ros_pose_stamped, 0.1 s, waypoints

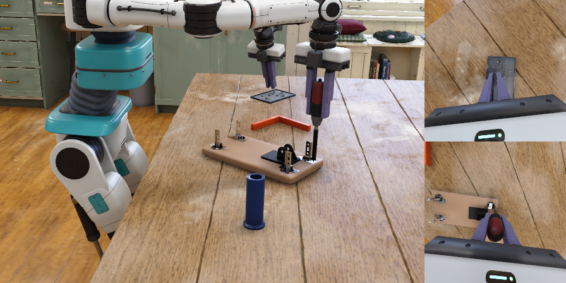R 620 -240 164, 0 0 -100, 82 -58 0, 33. L 506 426 45, 17 30 -94, 88 -48 0, 9. Base. Camera 485 -1640 619, -9 93 -36, 100 10 1
right_pose: {position: {x: 0.6202, y: -0.2399, z: 0.1643}, orientation: {x: -0.888, y: -0.459, z: -0.003, w: 0.000}}
right_gripper: {position: 0.0326}
left_pose: {position: {x: 0.5058, y: 0.4263, z: 0.0451}, orientation: {x: -0.847, y: -0.502, z: -0.150, w: 0.087}}
left_gripper: {position: 0.0095}
base: {forward: 0.0000, left: 0.0000, turn_left: 0.000}

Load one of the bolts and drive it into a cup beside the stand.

right_pose: {position: {x: 0.6201, y: -0.2409, z: 0.1593}, orientation: {x: -0.889, y: -0.459, z: -0.004, w: 0.000}}
right_gripper: {position: 0.0000}
left_pose: {position: {x: 0.5061, y: 0.4262, z: 0.0448}, orientation: {x: -0.847, y: -0.504, z: -0.146, w: 0.086}}
left_gripper: {position: 0.0097}
base: {forward: -0.0005, left: 0.0000, turn_left: 0.000}
